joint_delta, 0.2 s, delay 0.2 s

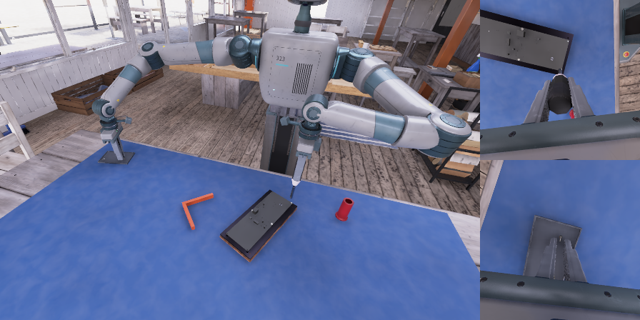R joints 41 84 -71 75 -86 60 -123, 408 -754 24, -1 0 -100, 93 37 -1, 14. L joints 79 32 -86 128 -98 94 3, 449 100 189, 0 -1 -100, -100 4 0, 32. Torso joints 742. Base. Camera 1121 57 726, -77 -20 -61, -29 96 4

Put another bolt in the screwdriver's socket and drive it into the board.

R494492498490500493496500 L532366516394531521515490 B500500500
